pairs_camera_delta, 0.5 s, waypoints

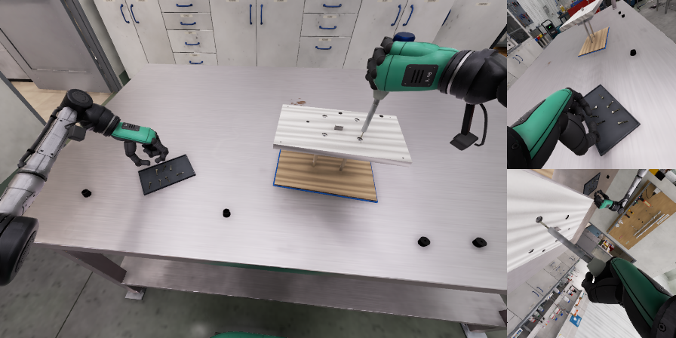R 247 -212 433, 3 -68 74, -98 11 14, 0, tips 35 64 102, 20 38 67, 5 36 67, -9 33 63, -22 31 60. L -289 -14 632, 11 78 62, -95 26 -17, 3, tips 18 -34 106, 18 -61 108, 6 -43 74, -10 -41 66, -21 -39 60. Base. Head 6 39. Camera 491, -2 -66 -75

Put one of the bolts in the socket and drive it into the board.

R: position x=-1 y=+4 z=+3 rotation rx=-0.2 ry=+0.0 rz=+0.0 thumb thumb_x=-1 thumb_y=+1 thumb_z=-1 index index_x=+0 index_y=+6 index_z=-10 middle middle_x=+0 middle_y=+8 middle_z=-8 ring ring_x=-2 ring_y=+11 ring_z=-9 little little_x=-1 little_y=+10 little_z=-12 | L: position x=+0 y=+0 z=+0 grip=+1 thumb thumb_x=+0 thumb_y=+0 thumb_z=+0 index index_x=+0 index_y=+0 index_z=+0 middle middle_x=+0 middle_y=+0 middle_z=+0 ring ring_x=+0 ring_y=+0 ring_z=+0 little little_x=+0 little_y=+0 little_z=+0 | base forward=+0 left=+0 turn_left=+0.0 | head pan=+0.1 tilt=+0.0
